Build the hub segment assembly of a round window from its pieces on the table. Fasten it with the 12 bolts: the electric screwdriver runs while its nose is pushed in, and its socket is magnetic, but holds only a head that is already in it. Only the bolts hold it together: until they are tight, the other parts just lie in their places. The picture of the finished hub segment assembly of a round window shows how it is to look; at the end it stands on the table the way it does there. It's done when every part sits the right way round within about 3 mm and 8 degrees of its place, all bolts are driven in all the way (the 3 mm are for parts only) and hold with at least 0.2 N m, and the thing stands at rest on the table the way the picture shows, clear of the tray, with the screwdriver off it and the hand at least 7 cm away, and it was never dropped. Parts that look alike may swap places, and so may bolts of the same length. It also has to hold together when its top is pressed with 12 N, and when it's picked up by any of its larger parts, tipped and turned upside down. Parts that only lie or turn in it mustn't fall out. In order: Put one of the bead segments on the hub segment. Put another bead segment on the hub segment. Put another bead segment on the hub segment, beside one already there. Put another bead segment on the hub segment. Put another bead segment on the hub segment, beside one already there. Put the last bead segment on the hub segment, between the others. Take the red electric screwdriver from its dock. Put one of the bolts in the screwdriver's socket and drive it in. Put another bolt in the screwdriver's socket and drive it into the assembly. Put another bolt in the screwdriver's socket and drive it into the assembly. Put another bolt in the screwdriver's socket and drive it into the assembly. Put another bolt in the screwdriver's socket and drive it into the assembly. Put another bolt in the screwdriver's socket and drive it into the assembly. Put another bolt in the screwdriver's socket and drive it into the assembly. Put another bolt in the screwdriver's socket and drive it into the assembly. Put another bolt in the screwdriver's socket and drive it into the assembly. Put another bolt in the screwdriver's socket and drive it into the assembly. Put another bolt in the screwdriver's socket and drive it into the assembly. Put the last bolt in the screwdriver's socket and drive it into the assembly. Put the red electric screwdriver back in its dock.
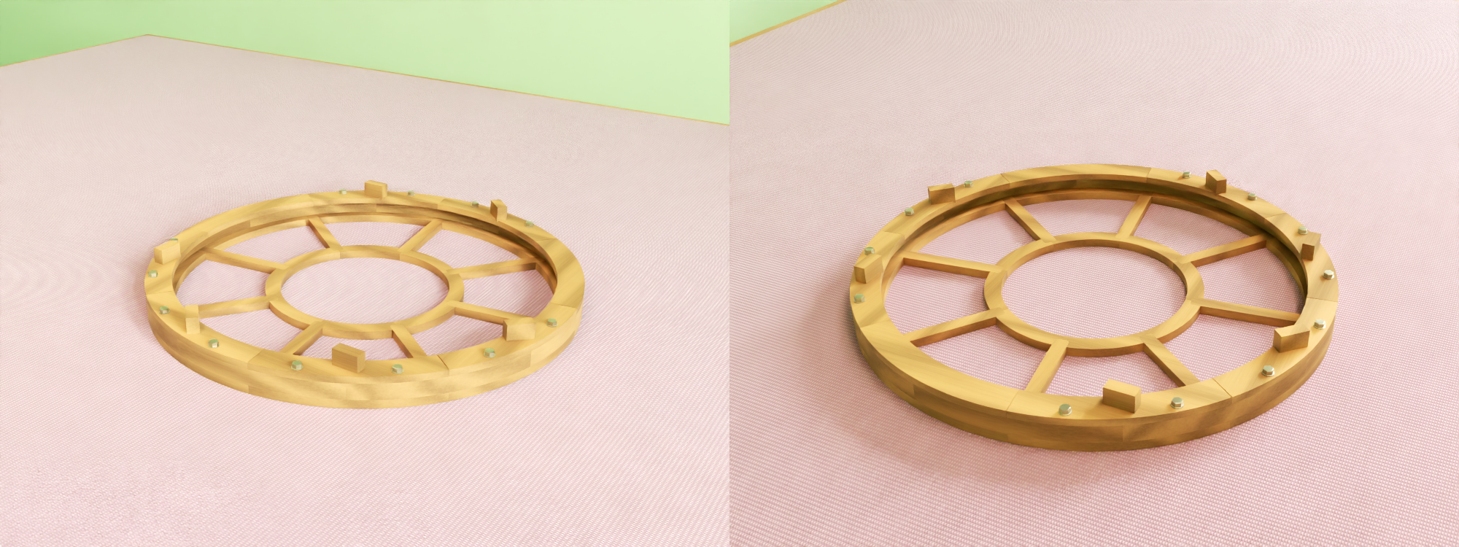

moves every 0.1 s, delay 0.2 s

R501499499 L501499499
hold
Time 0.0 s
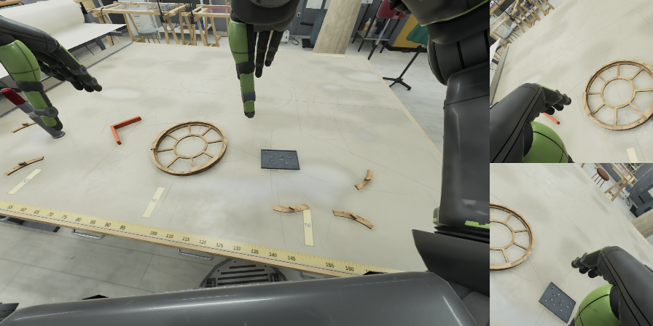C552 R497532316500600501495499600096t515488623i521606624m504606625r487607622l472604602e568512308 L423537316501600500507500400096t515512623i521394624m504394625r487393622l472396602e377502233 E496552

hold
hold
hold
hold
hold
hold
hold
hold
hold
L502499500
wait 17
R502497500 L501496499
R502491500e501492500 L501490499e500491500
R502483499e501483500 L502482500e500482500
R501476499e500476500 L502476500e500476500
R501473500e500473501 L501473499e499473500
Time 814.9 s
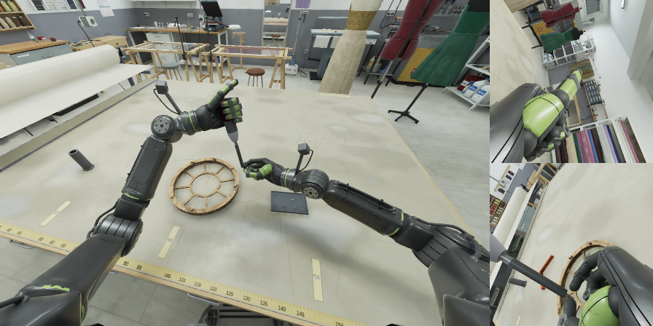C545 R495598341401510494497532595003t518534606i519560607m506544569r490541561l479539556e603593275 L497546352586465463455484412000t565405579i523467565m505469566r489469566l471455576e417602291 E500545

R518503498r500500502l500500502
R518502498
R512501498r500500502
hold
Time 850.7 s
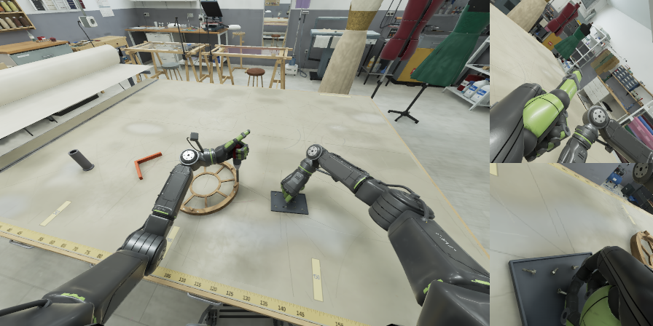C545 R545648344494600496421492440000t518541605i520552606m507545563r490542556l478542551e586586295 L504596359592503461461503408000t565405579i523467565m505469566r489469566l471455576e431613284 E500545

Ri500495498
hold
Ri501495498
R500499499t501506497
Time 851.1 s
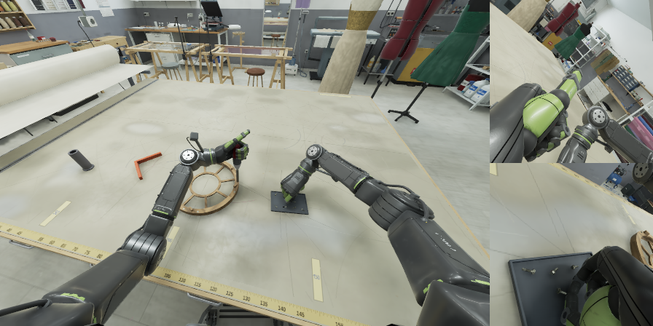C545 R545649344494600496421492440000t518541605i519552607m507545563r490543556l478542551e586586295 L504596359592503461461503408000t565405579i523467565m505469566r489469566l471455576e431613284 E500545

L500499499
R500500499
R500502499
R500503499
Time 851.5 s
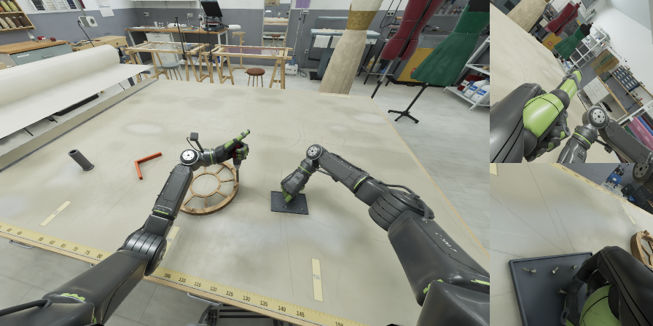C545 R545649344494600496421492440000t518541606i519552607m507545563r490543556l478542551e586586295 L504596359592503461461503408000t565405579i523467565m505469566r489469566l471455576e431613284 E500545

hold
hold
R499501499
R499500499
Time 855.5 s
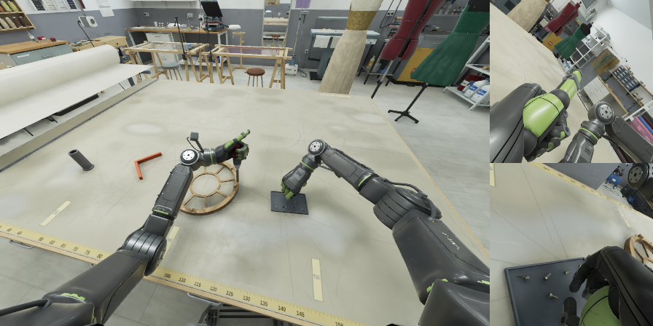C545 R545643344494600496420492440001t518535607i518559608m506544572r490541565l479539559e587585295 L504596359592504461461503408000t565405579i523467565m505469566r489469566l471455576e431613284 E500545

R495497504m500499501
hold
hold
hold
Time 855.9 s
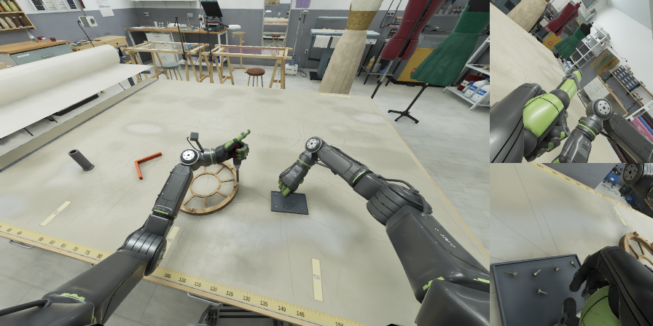C545 R543642347494600495420492441002t518535607i518560608m506544574r490540566l479539560e584584297 L504596359592503461461503408000t565405579i523467565m505469566r489469566l471455576e431613284 E500545

hold
hold
hold
hold
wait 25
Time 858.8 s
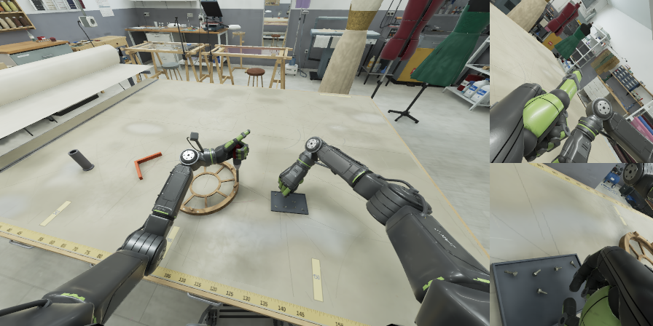C545 R543642347494600496420492440002t518535607i518560608m506543574r490540566l479539560e584584297 L504596359592503461461503408000t565405579i523467565m505469566r489469566l471455576e431613284 E500545

hold
hold
hold
hold
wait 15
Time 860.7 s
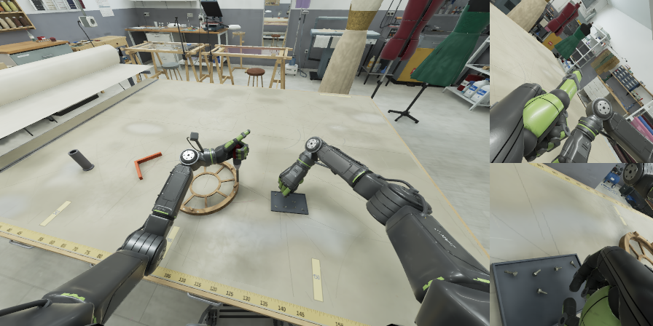C545 R543642347494600496420492440002t518535607i518560608m506543574r490540566l479539560e584584297 L504596359592503461461503408000t565405579i523467565m505469566r489469566l471455576e431613284 E500545

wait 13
R501500497t500499500i500501500
R505504493500502500500
R508508489500503500500
R509509488500504500500
R507507490
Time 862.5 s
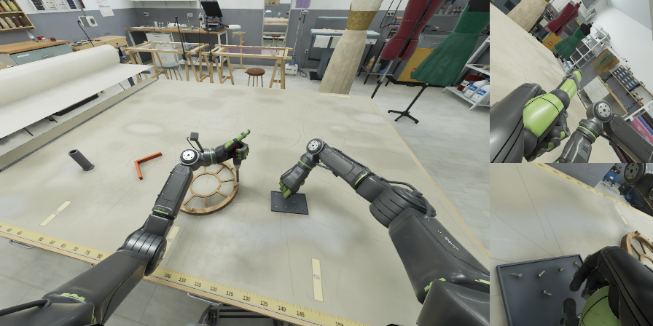C545 R544644345494600495419492442003t518534607i518560608m506543574r490540566l479539560e586585296 L504596359592503461461503408000t565405579i523467565m505469566r489469566l471455576e431613284 E500545

R505506493500502500500
R502505496
R500504497
R499503499
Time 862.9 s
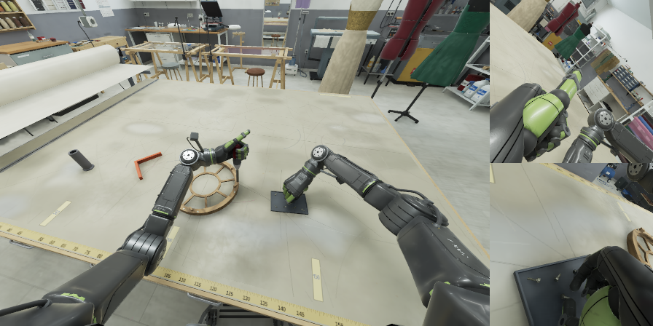C545 R547647342493600496417492445003t518534607i518560608m506543574r490540566l479539560e590587292 L504596359592504461461503408000t565405579i523467565m505469566r489469566l471455576e431613284 E500545

R499502499
R499502499
R500502499
R500503499
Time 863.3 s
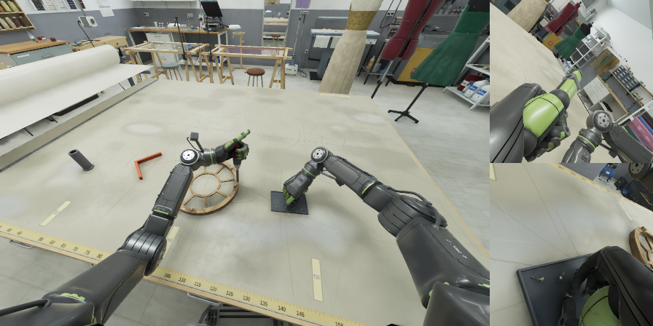C545 R547649342493600496417492445003t518534606i518560608m506543574r490540566l479539560e590588291 L504596359592504461461503408000t565405579i523467565m505469566r489469566l471455576e431613284 E500545

Rt499498501
hold
Rt499502501i500496500
Rt500501500i500498499r500500499
Rt500503499i500496498m500500498r500500497l500500498
Rt501505498i501495497m500500497l501500497
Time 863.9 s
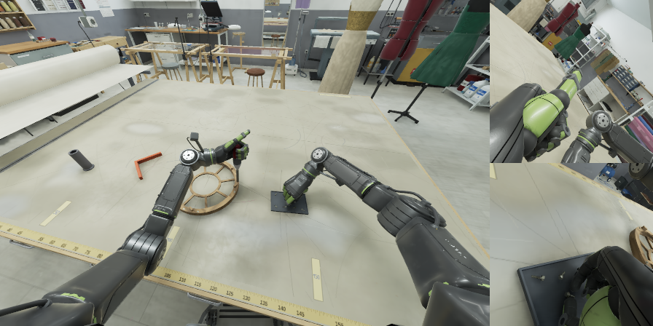C545 R547649342493600496417492445000t518536605i518559607m506543574r490540566l479539560e590588292 L504596359592503461461503408000t565405579i523467565m505469566r489469566l471455576e431613284 E500545

Rm500500497r500500497
Ri500497499m500500497r500500497l501501497
Rt500501501i500499501m500500497r500500497
R499499499t500502500i500498500m500500497r500500497l500500498
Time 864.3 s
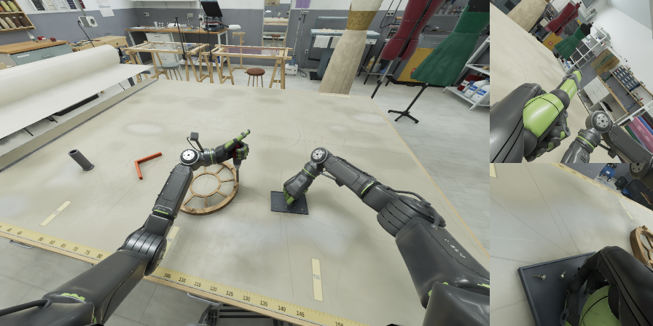C545 R547650342493600496417492445000t518540603i519555605m506543570r490540563l479539557e590588292 L504596359592504461461503408000t565405579i523467565m505469566r489469566l471455576e431613284 E500545

Rt500503500i500497500m500500497r500500497l500500498
R499498499t500504499m500500497l500500498
R500497499m500500497r500501497l500501498
R500497499i501496499m500500497l500501498
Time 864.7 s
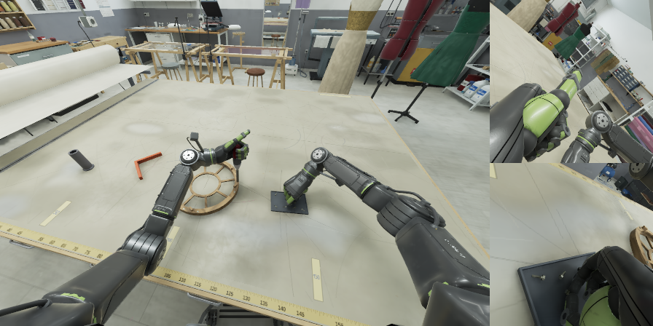C545 R547650342493600496417492445000t518540604i519554606m506543567r490540559l479540554e590588292 L504596359592503461461503408000t565405579i523467565m505469566r489469566l471455576e431613284 E500545

R499497499t500502500i500497499m500501498
R499497499t501503499r499502500l500501500
R500496499t501504499i501496498m500501500l500501500
R500494499t501505498i501495497r500502500
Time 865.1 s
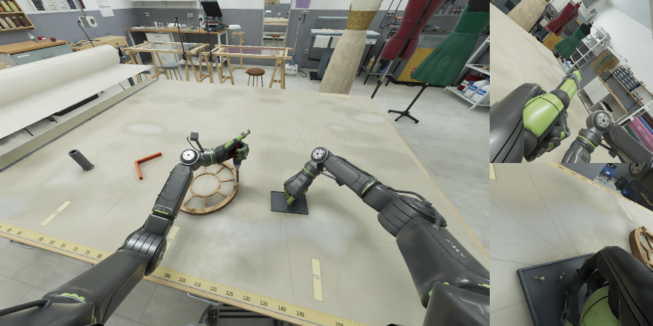C545 R547649342493600496417492445000t518541605i519554607m506544564r490541557l479541552e590588291 L504596359592504461461503408000t565405579i523467565m505469566r489469566l471455576e431613284 E500545

R500491499r500501499
R499488499m500500499l500500499
R499487499
R498489499e502493502
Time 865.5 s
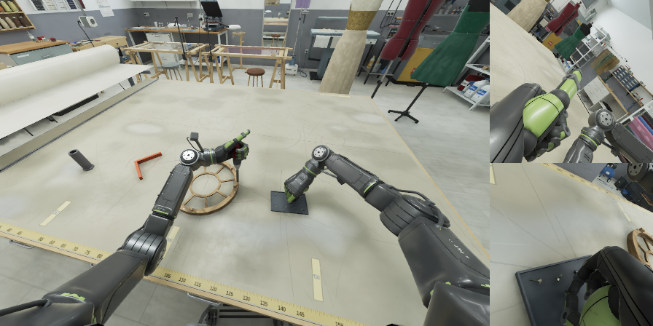C545 R547645341493600496417492445000t518541605i519554607m506545564r490543557l478542552e591587291 L504596359592504461461503408000t565405579i523467565m505469566r489469566l471455576e431613284 E500545

R499494499r500501499
hold
hold
hold
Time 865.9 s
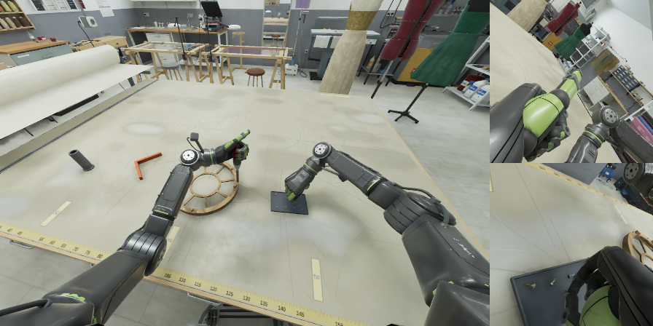C545 R547643342493600496417492445000t518541605i519554607m507545563r490543556l478541551e592585292 L504597359592503461461503408000t565405579i523467565m505469566r489469566l471455576e431613284 E500545

hold
hold
hold
hold
hold
hold
Ri501494497
hold
hold
Rm500501500
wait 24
R498498499499501499500 L496498499501500499500
R496496499498505498500 L486496499501500492500e494502498
R494493499497510496500 L475494499500500486500
R492490499494514495500 L469495499500500484500
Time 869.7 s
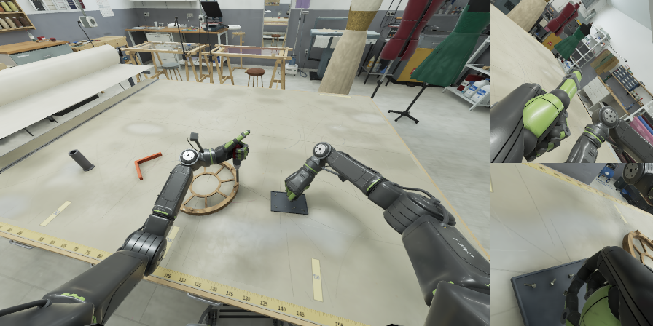C545 R547643341494600495416492446000t518541605i519553607m507545563r490543556l478541551e592585292 L504596359592503461461504408000t565405579i523467565m505469566r489469566l471455576e431614284 E500545

R490489499492518494500 L469496498501500483500
R489489499491520494500 L470498499501500483500
R489488499491520494500 L470500500500501483500
R489487499490519495500 L471501499500501483500
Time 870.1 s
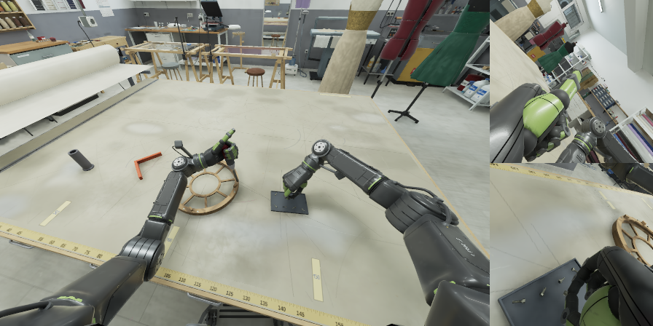C545 R544639341499599487407495465000t518541605i519553607m507545563r490543556l478541551e593584292 L492594359590481462464513408000t565405579i523467565m505469566r489469566l471455576e430616280 E500545

R489487498490519496500 L473500498501500485500
R490488498490520497500 L481493498501500491500
R491488498489520498500e503495500 L489484498
R491489498489520499500 L494474497499501501500e489498500
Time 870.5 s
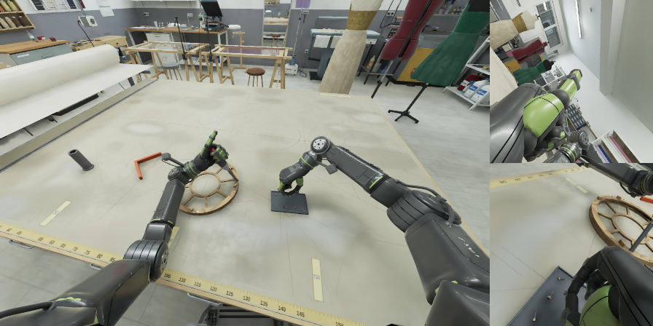C545 R539634341500595470400500499000t518541605i519553607m507545563r490543556l478541551e594583291 L478593359582457462468521408000t565405579i523467565m505469566r489469566l471455576e433616280 E500545

R491489498489520499500 L498467496497502503500
R490490498489519500500 L507463494494503504500m500496493e484498498
R490491498490519501500 L516460493492503506500
R490492498489520502500 L520459492492503506500
